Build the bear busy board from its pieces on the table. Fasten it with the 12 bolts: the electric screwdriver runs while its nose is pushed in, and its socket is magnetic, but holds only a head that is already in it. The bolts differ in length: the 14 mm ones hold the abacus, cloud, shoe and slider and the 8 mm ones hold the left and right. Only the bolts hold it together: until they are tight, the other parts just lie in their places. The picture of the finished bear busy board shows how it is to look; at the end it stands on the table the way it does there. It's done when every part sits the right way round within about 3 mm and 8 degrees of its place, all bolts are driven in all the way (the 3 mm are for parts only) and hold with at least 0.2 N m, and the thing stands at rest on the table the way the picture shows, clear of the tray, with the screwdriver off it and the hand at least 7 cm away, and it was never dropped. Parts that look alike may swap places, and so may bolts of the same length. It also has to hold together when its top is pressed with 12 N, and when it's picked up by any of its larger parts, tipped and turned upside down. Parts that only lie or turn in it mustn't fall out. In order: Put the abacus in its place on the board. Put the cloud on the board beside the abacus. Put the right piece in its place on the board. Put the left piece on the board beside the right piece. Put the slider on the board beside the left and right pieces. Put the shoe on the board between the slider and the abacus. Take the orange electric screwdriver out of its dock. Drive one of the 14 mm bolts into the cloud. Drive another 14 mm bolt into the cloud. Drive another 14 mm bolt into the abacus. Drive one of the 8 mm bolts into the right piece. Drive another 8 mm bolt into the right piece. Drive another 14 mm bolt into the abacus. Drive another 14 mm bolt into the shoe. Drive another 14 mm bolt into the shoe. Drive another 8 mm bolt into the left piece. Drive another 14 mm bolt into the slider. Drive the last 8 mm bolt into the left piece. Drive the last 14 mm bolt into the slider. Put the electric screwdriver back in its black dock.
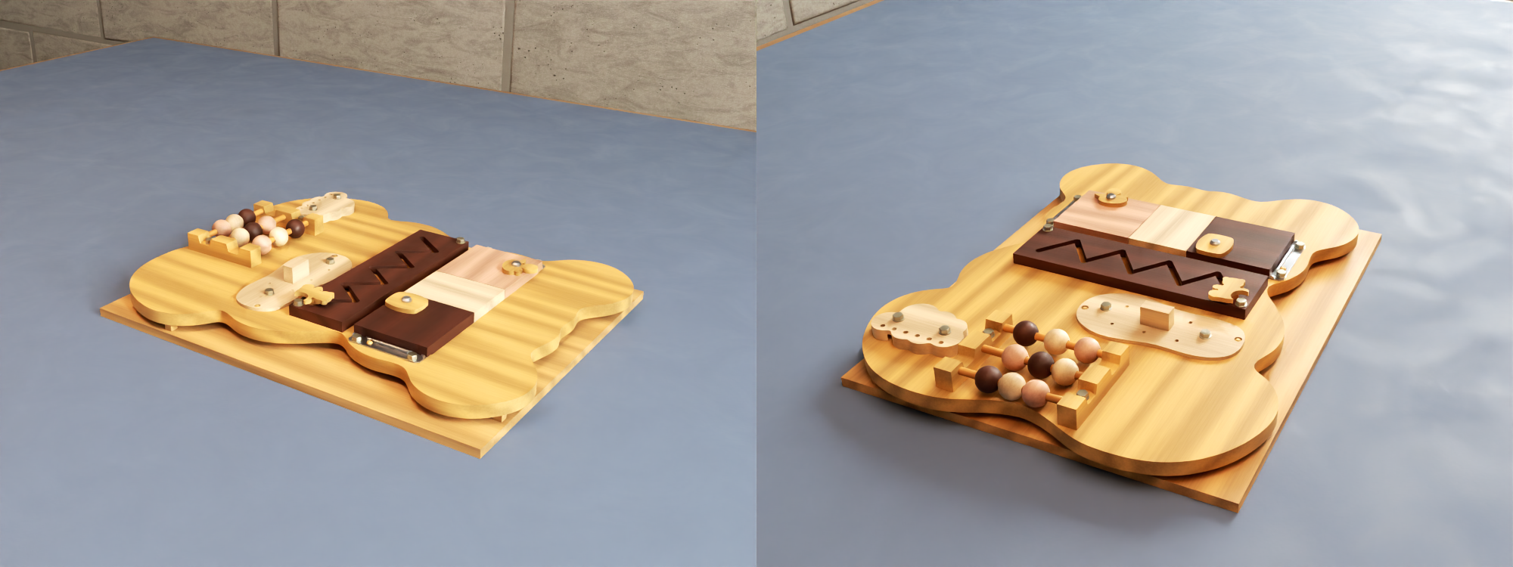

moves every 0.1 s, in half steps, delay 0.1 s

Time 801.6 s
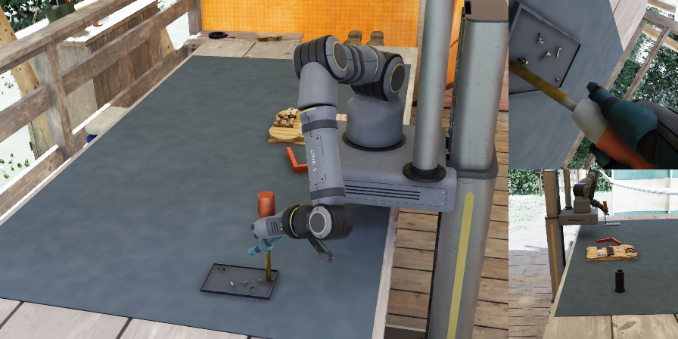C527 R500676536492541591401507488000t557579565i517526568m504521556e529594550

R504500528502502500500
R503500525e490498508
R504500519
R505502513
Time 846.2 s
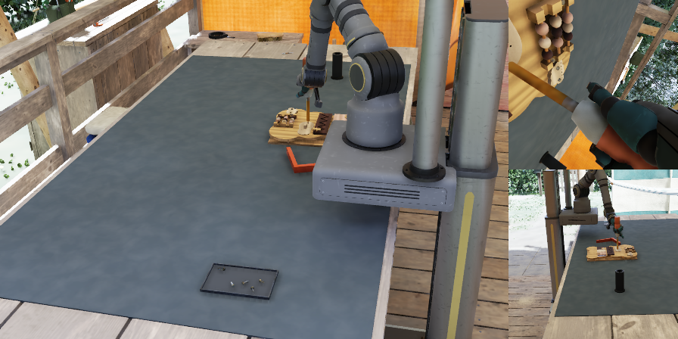C527 R543670730559540570421507561000t557579566i517526567m504521555e546578647

hold
hold
R500498500
R500500500
hold
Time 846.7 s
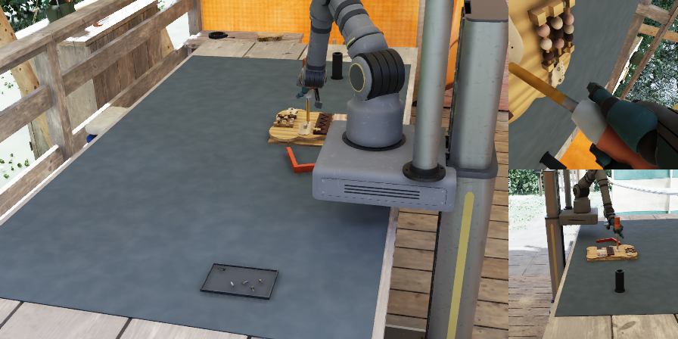C527 R543670730559540570421507561000t557579566i517526567m504521555e546578647

hold
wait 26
R498504500
R498506500
hold
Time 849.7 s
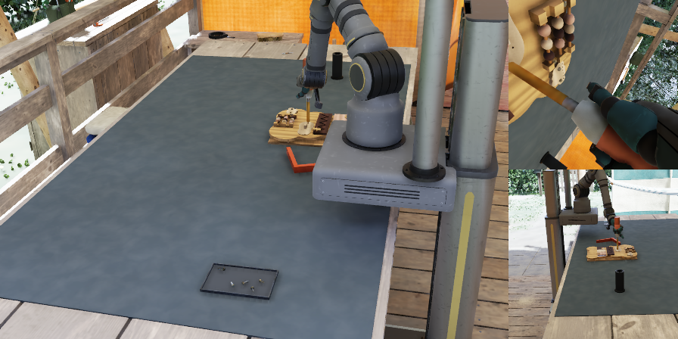C527 R543671730559540570421507561000t557579566i517526567m504521555e546578647

hold
hold
R500504500
hold
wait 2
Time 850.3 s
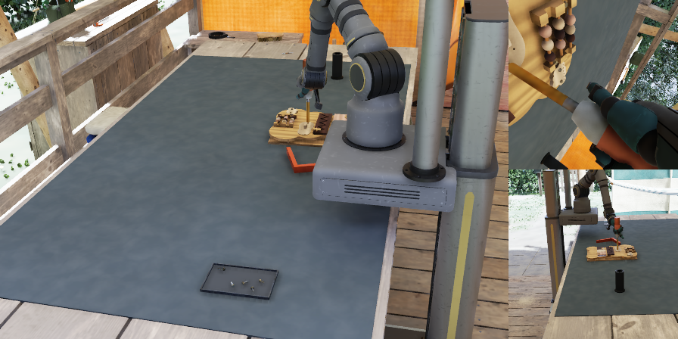C527 R543671730558541570421507561000t557579566i517526567m504521555e546578647

hold
hold
R498504498
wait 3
R500504500
hold
hold
R498506498
hold
hold
